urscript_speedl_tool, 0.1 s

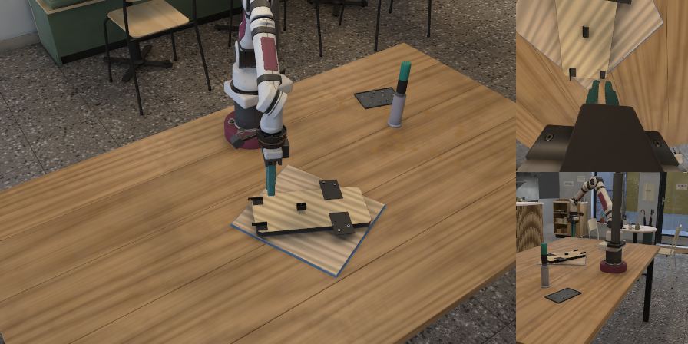R 26 889 971, 0 100 -4, 13 -4 -99, 11. Camera 1045, 0 65 76, 100 0 0

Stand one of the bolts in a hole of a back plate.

speedl(in_tool([0.035, -0.012, -0.223, 0.00, 0.00, 0.00]), a=5)
rq_move(219)
